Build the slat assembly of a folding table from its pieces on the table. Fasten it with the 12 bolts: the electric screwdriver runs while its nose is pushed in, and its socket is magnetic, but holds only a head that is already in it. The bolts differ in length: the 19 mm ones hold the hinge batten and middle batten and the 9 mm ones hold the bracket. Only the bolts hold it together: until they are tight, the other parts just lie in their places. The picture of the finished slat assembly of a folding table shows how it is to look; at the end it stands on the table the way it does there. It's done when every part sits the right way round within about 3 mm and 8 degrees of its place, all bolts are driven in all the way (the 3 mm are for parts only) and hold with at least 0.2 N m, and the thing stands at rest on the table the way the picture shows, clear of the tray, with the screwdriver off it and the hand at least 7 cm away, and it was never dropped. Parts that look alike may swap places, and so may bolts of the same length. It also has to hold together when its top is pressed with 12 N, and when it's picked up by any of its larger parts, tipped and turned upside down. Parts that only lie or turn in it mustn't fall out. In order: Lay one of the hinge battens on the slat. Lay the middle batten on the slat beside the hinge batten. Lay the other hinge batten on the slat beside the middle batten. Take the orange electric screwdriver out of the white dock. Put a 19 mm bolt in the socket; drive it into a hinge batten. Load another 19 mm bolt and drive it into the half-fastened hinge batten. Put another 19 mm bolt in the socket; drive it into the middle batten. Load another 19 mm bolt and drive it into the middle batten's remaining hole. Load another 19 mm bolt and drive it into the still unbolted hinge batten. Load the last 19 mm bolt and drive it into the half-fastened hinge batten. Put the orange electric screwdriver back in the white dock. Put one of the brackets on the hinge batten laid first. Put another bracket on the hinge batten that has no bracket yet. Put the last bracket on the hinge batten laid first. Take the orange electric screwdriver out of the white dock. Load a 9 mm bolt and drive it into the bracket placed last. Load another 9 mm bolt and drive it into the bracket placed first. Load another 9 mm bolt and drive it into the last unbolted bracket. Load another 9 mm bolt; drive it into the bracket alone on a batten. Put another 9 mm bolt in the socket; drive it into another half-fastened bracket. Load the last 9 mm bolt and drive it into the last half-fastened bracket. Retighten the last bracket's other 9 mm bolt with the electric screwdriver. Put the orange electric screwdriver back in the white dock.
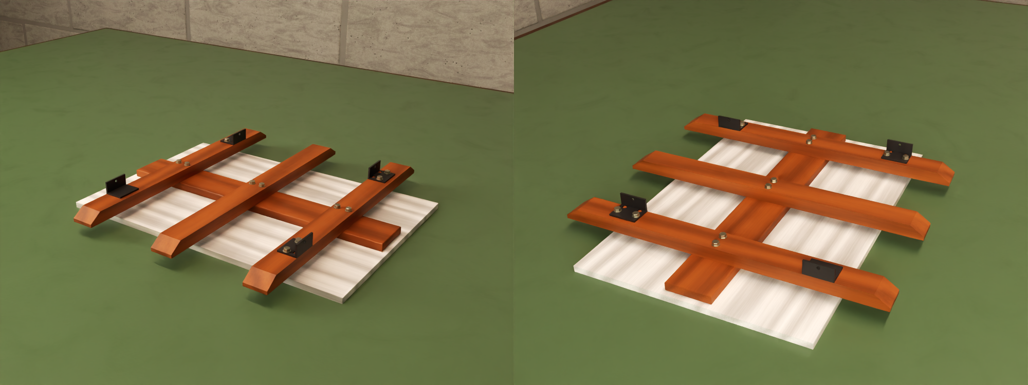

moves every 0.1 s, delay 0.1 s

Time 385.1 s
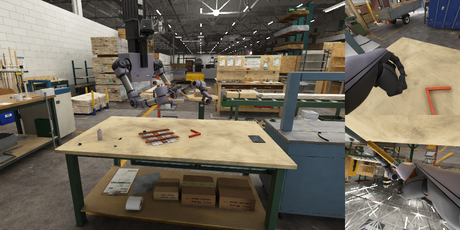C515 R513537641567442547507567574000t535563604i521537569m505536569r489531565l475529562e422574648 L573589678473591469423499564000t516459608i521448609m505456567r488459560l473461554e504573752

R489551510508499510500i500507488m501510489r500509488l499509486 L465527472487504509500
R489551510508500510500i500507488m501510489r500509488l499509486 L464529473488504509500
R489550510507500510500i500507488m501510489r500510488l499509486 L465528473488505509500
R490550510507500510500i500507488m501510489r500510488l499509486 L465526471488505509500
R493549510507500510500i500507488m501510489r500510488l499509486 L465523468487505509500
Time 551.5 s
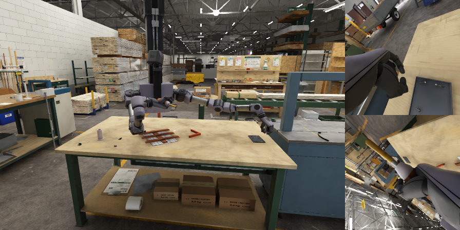C515 R497544546574441532556581519000t535563604i521537568m505536568r489532564l475530561e433608581 L690635616500600501441499581002t516466609i522441610m505457574r489460566l473462559e600584658

Ri500507489m502510489r501510489l499509485 L487506503503498502500t500510501i501491500
Ri500507489m502510489r501510489l499509485 L483507505504499503500t500511500i501490500
Ri500507489m502510490r501510489l499509486 L483507505503499504500t500511500i501489500
Ri500507489m502510490r501510489l499509486 L484506504503499504500t500511501i501489501
Ri500507489m502510490r501510489l499509486 L485507504503498503500t500511506i501489506
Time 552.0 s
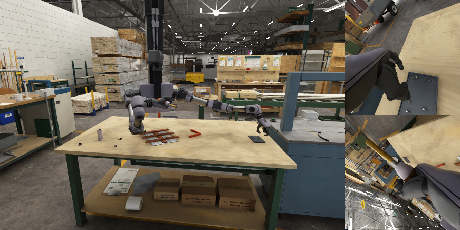C515 R497544546574441532556581519000t535563604i521537568m505536568r489532564l475530561e433608581 L683637618496600506439492579023t515480609i523427610m505457574r489460566l473462559e600589672

Ri500507489m502510490r501510489l499509486 L485507505503498503500t500511510i501492509
Ri500507489m502510490r501510489l499509485 L486509505503499503500t500508509i500494509
Ri500507489m502510489r501510489l499509485 L490512503i500495506
Ri500507489m502510489r501510489l499509486 L495514500501500501500t500502503
Ri500508489m502510489r501510489l499509486 L497514499t500501501
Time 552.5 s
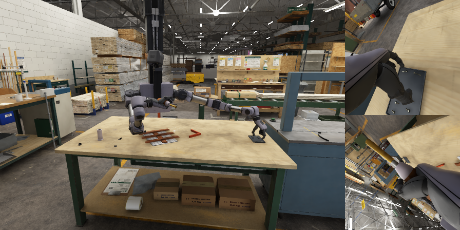C515 R497544546574441532556581519000t535563604i521537568m505536568r489532564l475530561e433608581 L677642620492599511438486578042t515493620i524414621m505457574r489460566l473462559e600587681

Ri500508490m502510490r501510489l499509486 L498511500
Ri500507490m502510490r501510489l499509486 L499506504
Ri500507489m502510490r501510489l499509485 L499503506
Ri500507489m502510490r501510489l499509485 L499502506
Ri500507489m502510489r501510489l499509486 L498503506
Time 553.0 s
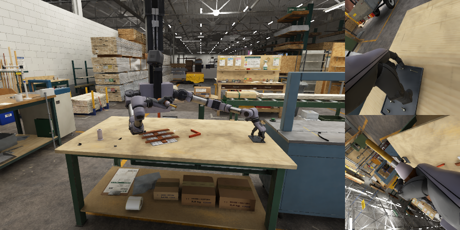C515 R497544546574441532556581519000t535563604i521537568m505536568r489532564l475530561e433608581 L676646621492599511438486577043t515493620i524413622m505457574r489460566l473462559e600588683

Ri500507489m502510489r501510489l499509486 L498504506
Ri500507489m502510490r501510489l499509486 L499501507
Ri500507489m502510490r501510489l499509485 L500500507
Ri500507489m502510490r501510489l499509485 L500500507
Ri500507489m502510490r501510489l499509486 L500501505
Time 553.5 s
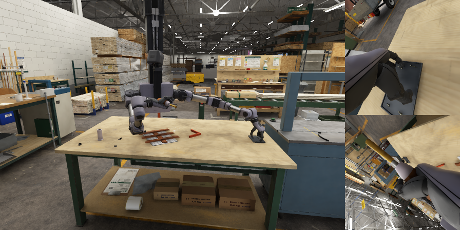C515 R497544546574441532556581519000t535563604i521537568m505536568r489532564l475530561e433608581 L675647624491599511438486577043t515493620i524413622m505457574r489460566l473462559e601583687

Ri500507489m502510490r501510489l499509486 L500499503
Ri500507489m502510489r501510489l499509486 L500496501
Ri500507489m502510489r501510489l499509485 L500492500t500497496i500503496
Ri500507489m502510489r501510489l499509485 L500488499t500494491i500506491
Ri500507489m502510490r501510489l499509486 L502487497499500500500t500491489i499509489
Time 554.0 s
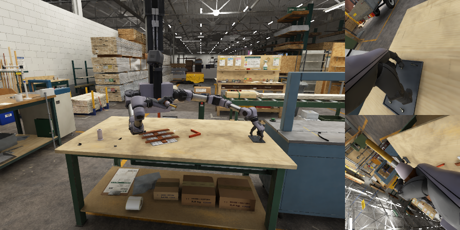C515 R497544546574441532556581519000t535563604i521537568m505536568r489532564l475530561e433608581 L675645626491599511438486577040t515492618i524416620m505457574r489460566l473462559e602578689

Ri500507489m502510490r501510489l499509486 L507491494498500499500t500490492i499509492
Ri500507489m502510490r501510489l499509486 L510496492497500498500t500490496i499510496
Ri500507489m502510490r501510489l499509485 L511500491496500497500t500490499i499510499
Ri500507489m502510490r501510489l499509485 L512501491496500496500t500490500i499510500
Ri500507489m502510489r501510489l499509486 L512501490496500497500t500490500i499510500
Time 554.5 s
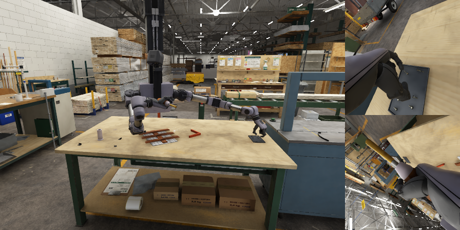C515 R497544546574441532556581519000t535563604i521537568m505536568r489532564l475530561e433608581 L680642622495600507438492578017t515477609i523431610m505457574r489460566l473462559e601583685

Ri500507489m502510489r501510489l499509486 L512500489496500497500i499505500
Ri500507489m502510489r501510489l499509486 L512500489496500497500i499505500
Ri500507489m502510490r501510489l499509486 L510500490497500497500t500496500i500504500
Ri500507489m502510490r501510489l499509485 L506500493t500503498i499506497m500500499
Ri500507489m502510490r501510489l499509485 Lt501492495i499514493m500500497r500499498l500500498
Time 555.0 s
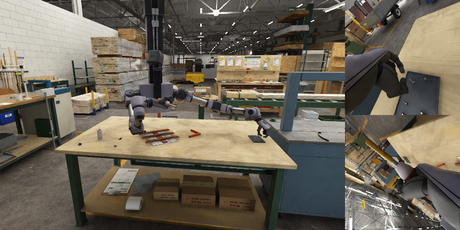C515 R497544546574441532556581519000t535563604i521537568m505536568r489532564l475530561e433608581 L685642617499600500438499578003t516467609i522441610m505457574r489460566l473462559e600590675

Ri500507489m502510490r501510489l499509486 Lt503483490i499518488r500500497
Ri500507489m502510490r501510489l499509486 Lt502484492i499514491m500500497r500500497l500500497
Ri500507489m502510490r501510489l499509486 Lt499503503i501491505m500500502r500500502l500500502
Ri500507489m502510489r501510489l499509485 Lm500500503r500500503l500500502
Ri500507489m502510489r501510489l499509485 L500500500
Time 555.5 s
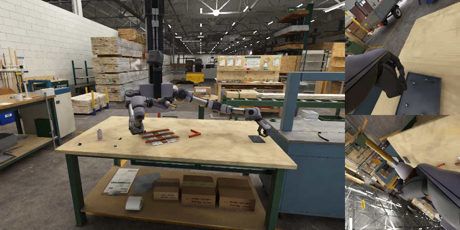C515 R497544546574441532556581519000t535563604i521537568m505536568r489532564l475530561e433608581 L686642617500600500438499578000t516461606i521448607m505457572r489460564l473463558e599591673

Ri500507489m502510489r501510489l499509486
Ri500507489m502510490r501510489l499509486 Lt500501501
Ri500507489m502510490r501510489l499509486
Ri500507489m502510490r501510489l499509486
Ri500507489m502510490r501510489l499509485
Ri500507489m502510490r501510489l499509485
Ri500507489m502510490r501510489l499509486
Ri500508489m502510489r501510489l499509486
Ri500508489m502510489r501510489l499509486
Ri500507489m502510489r501510489l499509485
Ri500507489m502510490r501510489l499509485
Ri500507489m502510490r501510489l499509486
Ri500508489m502510490r501510489l499509486
Ri500508489m502510490r501510489l499509486
Ri500507489m502510490r501510489l499509485
Ri500507489m502510490r501510489l499509485
Ri500507489m502510489r501510489l499509486
Ri500507489m502510489r501510489l499509486
Ri500508489m502510490r501510489l499509486
Ri500508489m502510490r501510489l499509486
Ri500507490m502510490r501510489l499509485
Ri500507489m502510490r501510489l499509485
Ri500507489m502510489r501510489l499509486
Ri500507489m502510489r501510489l499509486
Ri500507489m502510490r501510489l499509486
Ri500507489m502510490r501510489l499509485
Ri500507489m502510490r501510489l499509485
Ri500508489m502510490r501510489l499509486
Ri500508489m502510490r501510489l499509486
Ri500507489m502510489r501510489l499509486
Ri500507489m502510489r501510489l499509485
Ri500507489m502510489r501510489l499509485
Ri500508489m502510490r501510489l499509486
Ri500508490m502510490r501510489l499509486
Ri500507490m502510490r501510489l499509486
Ri500507489m502510490r501510489l499509485
Ri500507489m502510489r501510489l499509485
Ri500507489m502510489r501510489l499509486
Ri500507489m502510490r501510489l499509486
Ri500507489m502510490r501510489l499509486
Ri500507489m502510490r501510489l499509486
Ri500507489m502510490r501510489l499509485
Ri500507489m502510489r501510489l499509485
Ri500507489m502510489r501510489l499509486
Ri500507489m502510490r501510489l499509486
Ri500507489m502510490r501510489l499509486
Ri500507489m502510490r501510489l499509486
Ri500507489m502510490r501510489l500509485
Ri500507489m502510490r501510489l500509485
Ri500507489m502510489r501510489l499509486
Ri500507489m502510489r501510489l499509486
Ri500507489m502510490r501510489l499509486
Ri500507489m502510490r501510489l500509485
Ri500507489m502510490r501510489l500509485
Ri500507489m502510490r501510489l499509486
Ri500507489m502510490r501510489l499509486
Ri500507489m502510489r501510489l499509486
Ri500507489m502510489r501510489l500509485
Ri500507489m502510489r501510489l500509485
Ri500508489m502510490r501510489l500509486
Ri500508490m502510490r501510489l499509486
Ri500507490m502510490r501510489l499509486
Ri500507489m502510490r501510489l500509486
Ri500507489m502510490r501510489l500509485
Ri500507489m502510489r501510489l500509485
Ri500507489m502510489r501510489l500509486
Ri500507489m502510490r501510489l499509486
Ri500507489m502510490r501510489l500509486
Ri500507489m502510490r501510489l500509486
Ri500507489m502510490r501510489l500509486
Ri500507489m502510490r501510489l500509485
Ri500507489m502510489r501510489l500509485
Ri500507489m502510489r501510489l500509486
Ri500507489m502510489r501510489l500509486
Ri500507489m502510490r501510489l500509486
Ri500507489m502510490r501510489l500509486
Ri500507489m502510490r501510489l500509486
Ri500507489m502510490r501510489l500509485
Ri500507489m502510490r501510489l500509485
Ri500507489m502510490r501510489l500509486
Ri500507489m502510490r501510489l500509486
Ri500507489m502510489r501510489l500509486
Ri500507489m502510489r501510489l500509486
Ri500507489m502510489r501510489l500509485
Ri500508489m502510490r501510489l500509485
Ri500508489m502510490r501510489l500509486 L499501500t500501500i500498500
Ri500507490m502510490r501510489l500509486 L497507501500502500500t500503500i500497500
Ri500507489m502510490r501510489l500509486 L495513503500504500500
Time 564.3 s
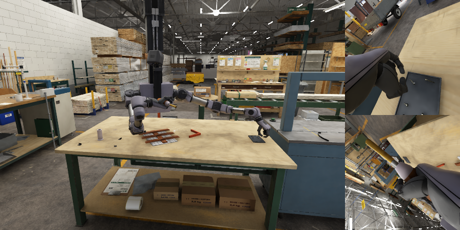C515 R497544546574441532556581519000t535563604i521537568m505536568r489532564l475530561e433608581 L685642617499600500438499578001t515465608i522442609m505457574r489460566l473462559e599591674

Ri500507489m502510490r501510489l500509486 L495517503499505499500
Ri500507489m502510490r501510489l500509486 L497515502499504499500
Ri500507489m502510489r501510489l500509485 L499511501500502500500
Ri500507489m502510489r501510489l500509485 L500508499
Ri500508489m502510489r501510489l500509486 L500506499
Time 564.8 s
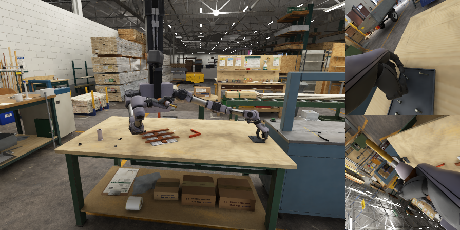C515 R497544546574441532556581519000t535563604i521537568m505536568r489532564l475530561e433608581 L684649618500600500443500582005t515468608i522439609m505457574r489460566l473462559e599593675

Ri500508490m502510490r501510489l500509486 L500505500
Ri500507490m502510490r501510489l500509486
Ri500507489m502510490r501510489l500509486
Ri500507489m502510490r501510489l500509485
Ri500507489m502510490r501510489l500509485 L500500500
Ri500507489m502510490r501510489l500509486
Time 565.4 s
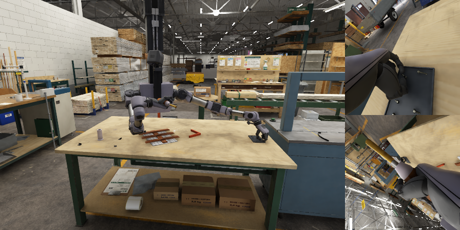C515 R497544546574441532556581519000t535563604i521537568m505536568r489532564l475530561e433608581 L684651618500600500443500582005t515468608i522439609m505457574r489460566l473462559e598594674

Ri500507489m502510489r501510489l500509486
Ri500507489m502510489r501510489l500509486
Ri500507489m502510489r501510489l500509486
Ri500507489m502510490r501510489l500509486 L500501500
Ri500507489m502510490r501510490l500509486 L500502500
Ri500507489m502510490r501510490l500509485
Ri500507489m502510490r501510489l500509485 L500501499
